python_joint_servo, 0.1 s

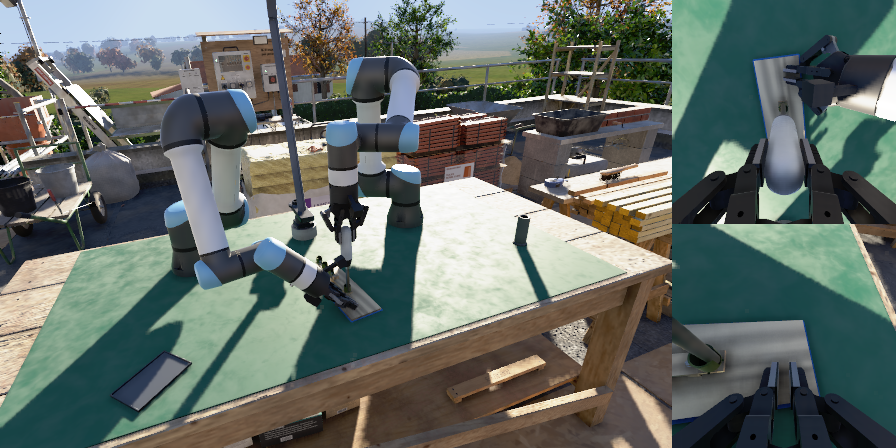R joints 12 31 125 173 47 106, 519 -19 34, 8 71 -70, 99 0 11, 10. L joints 33 11 98 110 90 33, 454 4 211, 2 -1 -100, 0 -100 1, 32. Camera 1313 -317 676, -85 29 -43, 35 94 -5
right.servo_j([0.206, 0.540, 2.173, 3.025, 0.825, 1.846])
right.gripper.move(0.010)
left.servo_j([0.575, 0.198, 1.713, 1.925, 1.568, 0.578])
left.gripper.move(0.032)

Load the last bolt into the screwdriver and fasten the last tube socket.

right.servo_j([0.209, 0.548, 2.173, 3.034, 0.832, 1.849])
left.servo_j([0.575, 0.199, 1.721, 1.936, 1.568, 0.576])
left.gripper.move(0.022)
